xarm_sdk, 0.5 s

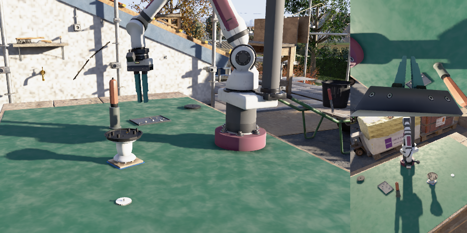R 291 -167 144, -5 2 -100, 77 -64 -5, 11. Camera 615 1044 391, -33 -91 -24, -94 34 -1
arm.set_servo_cartesian([290.5, -167.5, 143.8, -177.0, 1.0, 50.6])
arm.set_gripper_position(115)

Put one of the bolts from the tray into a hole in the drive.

arm.set_servo_cartesian([229.3, -276.0, 114.0, -177.0, 4.4, 7.6])
